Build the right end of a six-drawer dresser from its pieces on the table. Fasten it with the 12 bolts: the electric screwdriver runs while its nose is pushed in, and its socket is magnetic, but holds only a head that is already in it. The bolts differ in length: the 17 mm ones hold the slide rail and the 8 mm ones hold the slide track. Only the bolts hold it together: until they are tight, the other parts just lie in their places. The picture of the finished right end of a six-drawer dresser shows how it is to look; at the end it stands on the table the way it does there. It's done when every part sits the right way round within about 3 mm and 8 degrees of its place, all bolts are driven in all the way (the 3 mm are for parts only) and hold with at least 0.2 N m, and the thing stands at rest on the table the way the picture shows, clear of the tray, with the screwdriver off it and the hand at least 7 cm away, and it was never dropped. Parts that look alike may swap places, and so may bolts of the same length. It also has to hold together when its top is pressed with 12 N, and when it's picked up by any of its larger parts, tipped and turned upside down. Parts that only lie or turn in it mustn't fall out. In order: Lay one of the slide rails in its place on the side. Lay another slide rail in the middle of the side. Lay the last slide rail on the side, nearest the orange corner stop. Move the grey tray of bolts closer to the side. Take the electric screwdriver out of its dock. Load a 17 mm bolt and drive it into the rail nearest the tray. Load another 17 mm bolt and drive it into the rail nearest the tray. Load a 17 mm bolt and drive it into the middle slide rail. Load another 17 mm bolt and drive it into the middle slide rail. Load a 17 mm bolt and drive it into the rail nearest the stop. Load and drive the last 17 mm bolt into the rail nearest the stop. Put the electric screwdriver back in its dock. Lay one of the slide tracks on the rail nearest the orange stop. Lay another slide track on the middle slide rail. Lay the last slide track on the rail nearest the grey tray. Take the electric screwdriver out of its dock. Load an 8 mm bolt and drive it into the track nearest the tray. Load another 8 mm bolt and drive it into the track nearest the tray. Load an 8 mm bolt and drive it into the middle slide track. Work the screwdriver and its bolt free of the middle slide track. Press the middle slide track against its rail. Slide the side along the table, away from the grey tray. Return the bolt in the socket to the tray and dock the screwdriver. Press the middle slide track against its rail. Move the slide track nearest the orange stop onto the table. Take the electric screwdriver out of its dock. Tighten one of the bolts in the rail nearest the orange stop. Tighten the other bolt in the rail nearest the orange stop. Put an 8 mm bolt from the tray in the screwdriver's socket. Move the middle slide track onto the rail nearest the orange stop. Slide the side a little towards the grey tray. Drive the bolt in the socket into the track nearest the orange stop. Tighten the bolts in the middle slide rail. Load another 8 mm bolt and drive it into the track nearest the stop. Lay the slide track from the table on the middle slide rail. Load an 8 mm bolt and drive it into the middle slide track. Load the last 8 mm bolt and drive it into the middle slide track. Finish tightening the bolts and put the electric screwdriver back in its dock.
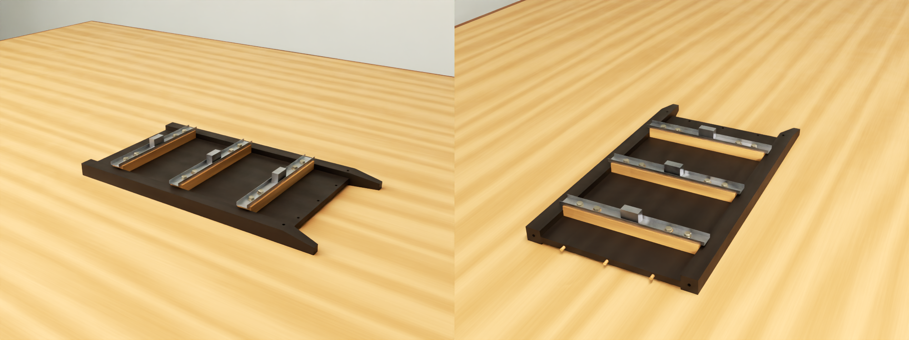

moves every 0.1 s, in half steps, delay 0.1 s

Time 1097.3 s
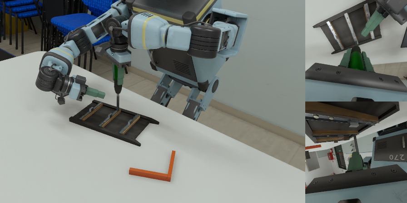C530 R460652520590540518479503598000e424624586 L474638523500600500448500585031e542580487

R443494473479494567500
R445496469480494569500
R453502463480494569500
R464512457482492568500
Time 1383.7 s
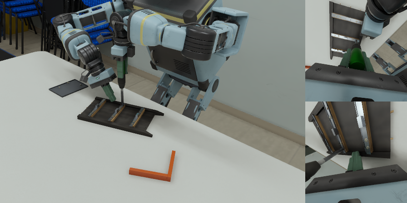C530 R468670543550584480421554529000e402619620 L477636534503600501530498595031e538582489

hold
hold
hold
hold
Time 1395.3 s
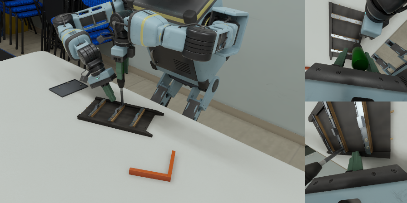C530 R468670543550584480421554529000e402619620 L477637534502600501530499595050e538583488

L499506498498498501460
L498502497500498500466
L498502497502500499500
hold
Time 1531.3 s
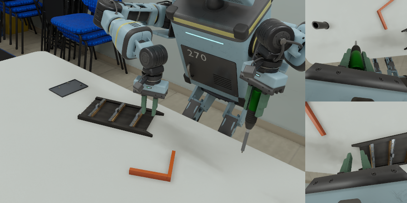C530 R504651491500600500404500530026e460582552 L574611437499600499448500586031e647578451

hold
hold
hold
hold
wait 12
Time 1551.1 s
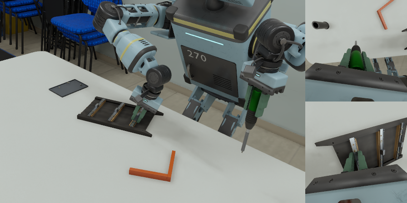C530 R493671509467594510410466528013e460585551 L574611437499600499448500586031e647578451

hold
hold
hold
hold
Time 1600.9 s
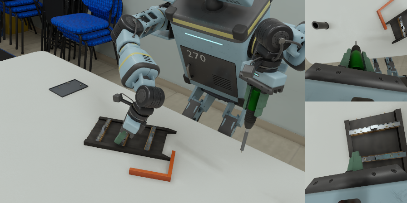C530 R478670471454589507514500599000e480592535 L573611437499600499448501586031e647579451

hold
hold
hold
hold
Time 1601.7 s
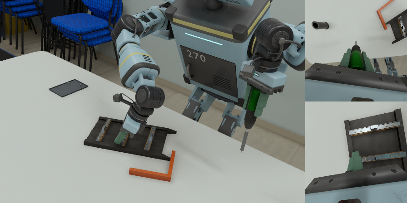C530 R478670471454589507514500599000e480592535 L573611437499600499448501586031e647579451

R542510492
R545510493
hold
R547512491
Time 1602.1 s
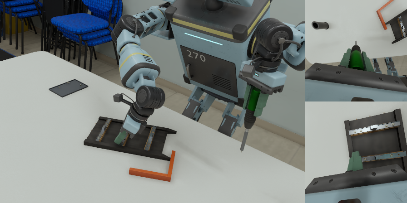C530 R478670471454588507514500599000e481592535 L573611437499600499448501586031e647579451

hold
hold
hold
hold
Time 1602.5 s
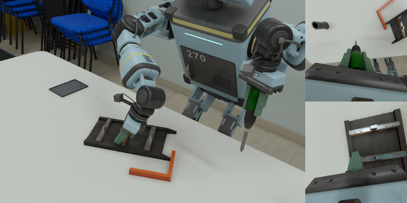C530 R478670471453588507514500599000e481592535 L573611437499600499448501586031e647579451

hold
hold
hold
hold
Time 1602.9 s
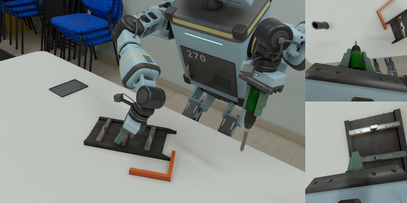C530 R478670471453588507514500599000e481592535 L573611437499600499448501586031e647579451

hold
hold
hold
hold
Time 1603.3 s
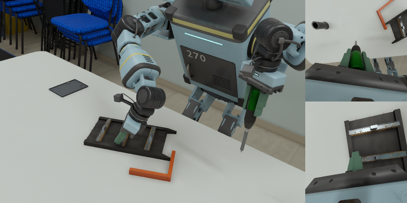C530 R478670471453588507514500599000e481592534 L573611437499600499448501586031e647579451

hold
hold
hold
hold
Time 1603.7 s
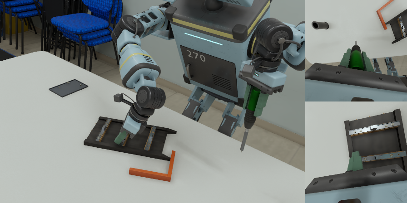C530 R478670471453588507514500599000e481592534 L573611437499600499448501586031e647579451

hold
hold
hold
hold
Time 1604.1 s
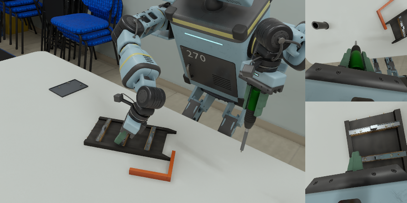C530 R478670471453588507514500599000e481592534 L573611437499600499448501586031e647579451

hold
hold
hold
hold
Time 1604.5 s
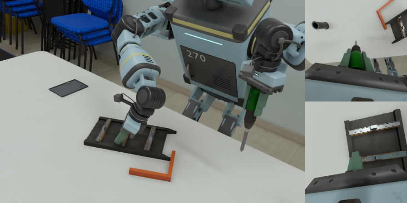C530 R478670471453588507514500599000e481592534 L573611437499600499448501586031e647579451

hold
hold
hold
hold
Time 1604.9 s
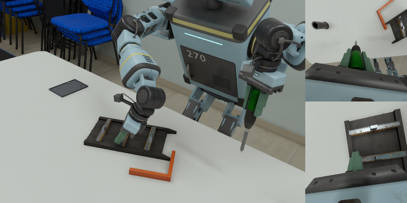C530 R478670471453588507514500599000e481592534 L573611437499600499448501586031e647579451

hold
hold
hold
hold
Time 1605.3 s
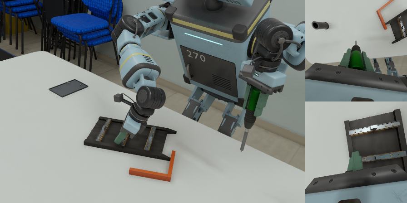C530 R478670471453588507514500599000e481592534 L573611437499600499448501586031e647579451

hold
hold
hold
hold
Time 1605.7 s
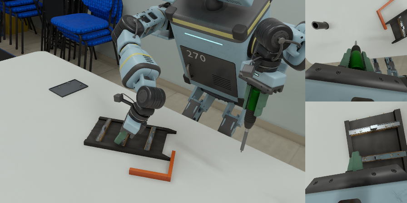C530 R478670471453588507514500599000e481592534 L573611437499600499448501586031e647579451

hold
R549512492
R551512490
R554512491
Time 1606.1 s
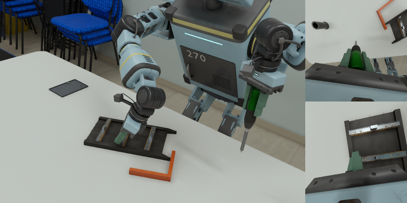C530 R478670471453588507514500599000e481592534 L573611437499600499448501586031e647579451

R555512490
R558514490
R560514489
hold
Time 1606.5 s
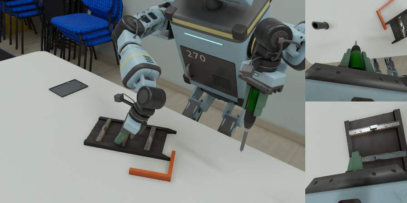C530 R478670471453588507515500599000e482592534 L573610437499600499448501586031e646579451

hold
hold
hold
hold
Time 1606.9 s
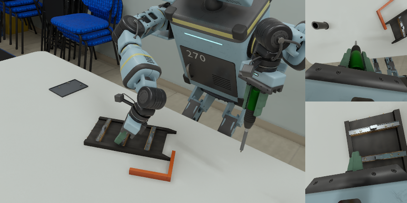C530 R478670471452587507515500599000e482592534 L573610437499600499448501586031e647579451

hold
hold
hold
hold
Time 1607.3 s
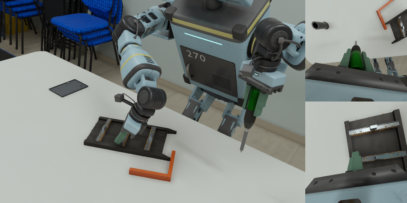C530 R478670471452587507515500599000e482592534 L573610437499600499448501586031e647579451

hold
hold
hold
hold
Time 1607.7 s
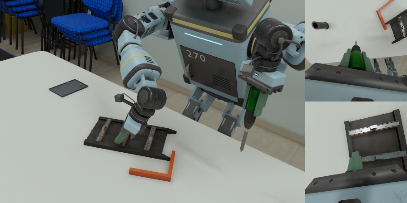C530 R478670471452587507515500599000e482592534 L573610437499600499448501586031e647579451

hold
hold
hold
hold
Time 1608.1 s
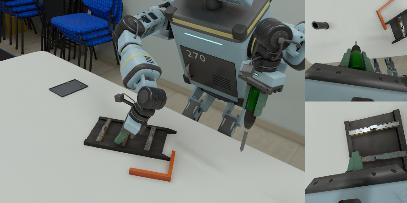C530 R478670471452587507515500599000e482592534 L573610437499600499448501586031e647579451

hold
hold
hold
hold
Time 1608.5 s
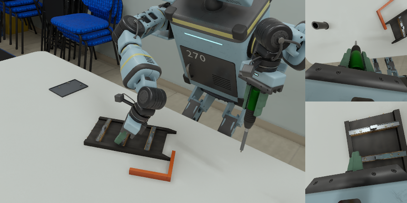C530 R478670471452587507515500599000e482592534 L573610437499600499448501586031e647579451

hold
hold
hold
hold
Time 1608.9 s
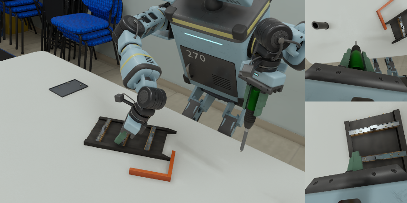C530 R478670471452587507515500599000e482592534 L573610437499600499448501586031e647579451

hold
hold
hold
hold
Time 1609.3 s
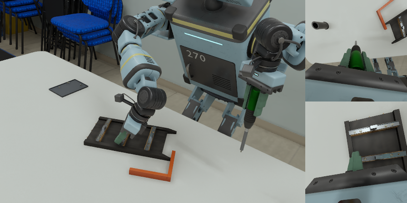C530 R478670471452587507515500599000e482592534 L573610437499600499448501586031e647579451

hold
hold
hold
hold
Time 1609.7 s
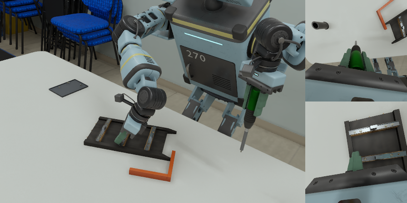C530 R478670471452587507515500599000e482592534 L573610437499600499448501586031e647579451

hold
hold
hold
hold
